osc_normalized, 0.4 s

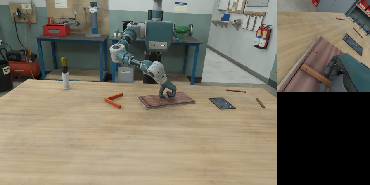R 542 51 17, -6 -4 -100, -36 93 -1, 12, tips 17 28 106, 18 67 107, 7 44 74, -10 40 66, -22 39 59. Base. Camera 1690 -138 527, -92 2 -38, 0 100 4

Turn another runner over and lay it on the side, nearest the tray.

[0.000, -0.002, 0.349, -0.004, 0.002, 0.000, 0.75, 0.000, 0.000, 0.000, 0.000, 0.000, 0.000, 0.000, 0.000, 0.000, 0.000, 0.000, 0.000, 0.000, 0.000, 0.000, 0.000, 0.000, 0.000]
